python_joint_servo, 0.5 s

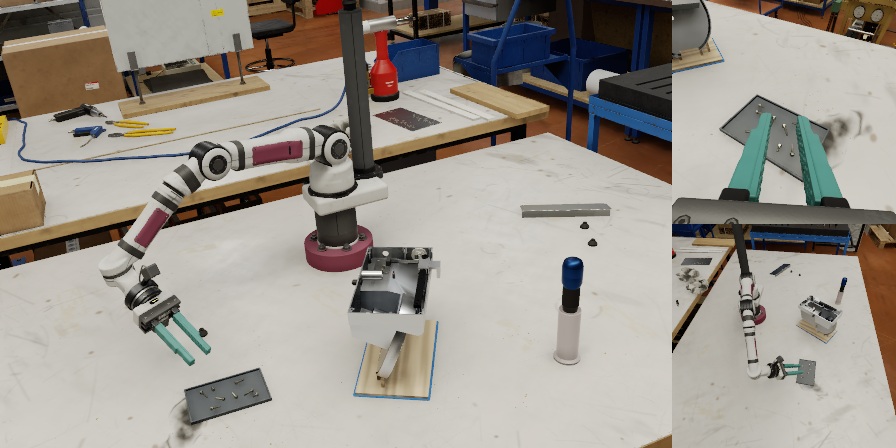R joints 74 74 55 -88 -97 -97, 342 -413 85, 79 41 -46, 44 -90 -4, 26. Camera 1382 -471 818, -85 29 -45, 37 92 -10
arm.servo_j([1.288, 1.283, 0.959, -1.535, -1.701, -1.694])
arm.gripper.move(0.026)

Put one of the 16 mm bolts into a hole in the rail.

arm.servo_j([1.333, 1.465, 0.815, -1.474, -1.693, -1.767])
